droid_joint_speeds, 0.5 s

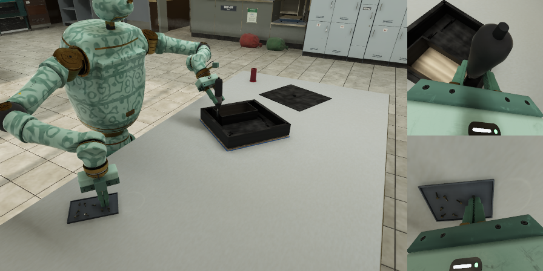R joints 56 72 -53 91 107 -99 82, 479 -481 775, 0 0 -100, 59 81 0, 2. L joints 80 55 -76 129 59 -80 85, 551 172 902, 70 -22 -68, -29 -96 0, 35. Torso joints 226. Base. Camera 1085 -910 1407, -43 75 -50, 87 49 0

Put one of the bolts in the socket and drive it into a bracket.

[0.00, 0.00, 0.00, 0.00, 0.00, 0.00, 0.00, 1.00, -0.01, 0.02, 0.00, 0.02, 0.00, 0.00, 0.01, 1.00, 0.000, 0.000, 0.000, 0.000]
